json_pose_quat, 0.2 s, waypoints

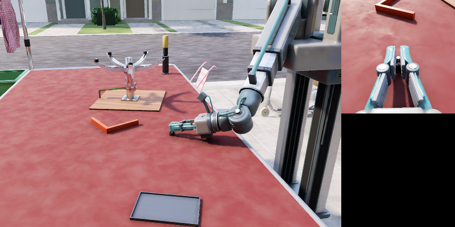R 579 227 33, 83 -50 -25, -52 -86 -1, 6. Base. Camera 783 1169 456, -19 -91 -36, -98 20 0
{"arm": {"position": [0.579, 0.227, 0.033], "rotation": [0.162, 0.760, -0.215, 0.591], "gripper": 0.006}, "base": [0.000, 0.000, 0.000]}

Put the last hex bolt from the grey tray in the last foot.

{"arm": {"position": [0.580, 0.226, 0.031], "rotation": [0.165, 0.761, -0.215, 0.589], "gripper": 0.000}}
